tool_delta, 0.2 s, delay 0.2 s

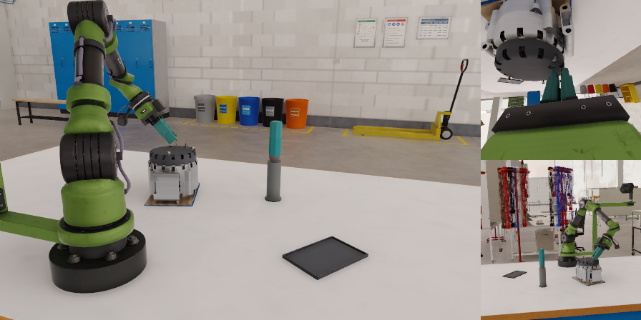R -204 226 1083, 63 77 -2, 0 3 100, 8. Camera 383, 0 26 97, 100 -1 0

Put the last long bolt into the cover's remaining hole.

R500500500500500500515
